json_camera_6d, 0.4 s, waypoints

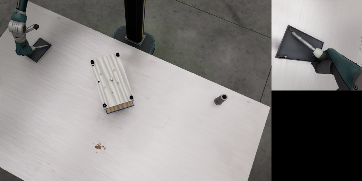R -699 -251 1427, -55 1 84, 37 90 23, 0, tips 35 64 102, 20 38 67, 5 37 67, -9 33 62, -22 32 59. Base. Camera 1310, 1 -31 -95
{"arm": {"position": [-0.699, -0.251, 1.427], "rotation": [0.751, -0.430, 0.501, 0.365, 0.903, 0.227], "gripper": 0.000, "thumb": [0.035, 0.064, 0.102], "index": [0.020, 0.038, 0.067], "middle": [0.005, 0.037, 0.067], "ring": [-0.009, 0.033, 0.062], "little": [-0.022, 0.032, 0.059]}, "base": [0.000, 0.000, 0.000]}

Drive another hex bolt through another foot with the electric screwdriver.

{"arm": {"position": [-0.701, -0.263, 1.424], "rotation": [0.781, -0.411, 0.471, 0.205, 0.880, 0.428], "gripper": 0.000, "thumb": [0.035, 0.065, 0.101], "index": [0.020, 0.045, 0.058], "middle": [0.005, 0.045, 0.060], "ring": [-0.010, 0.041, 0.054], "little": [-0.022, 0.042, 0.048]}, "base": [0.000, 0.000, 0.000]}
